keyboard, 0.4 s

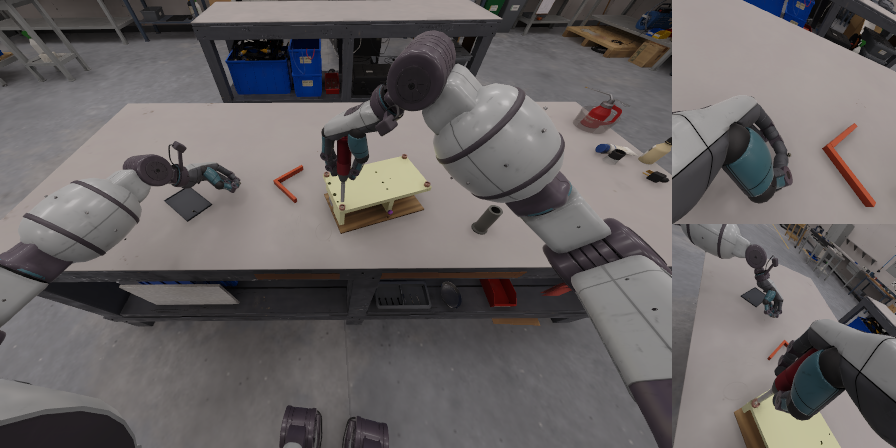R 19 360 423, 0 100 -1, -83 1 56, 22, tips 20 35 153, 33 77 155, 9 77 154. L -337 557 567, 76 65 -1, 27 -33 -91, 0, tips 24 -50 133, 28 -66 135, 9 -55 82. Base. Head 8 54. Camera 599, 0 81 59, 100 0 0

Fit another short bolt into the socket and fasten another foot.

R> x15 L> d1 w1 e1
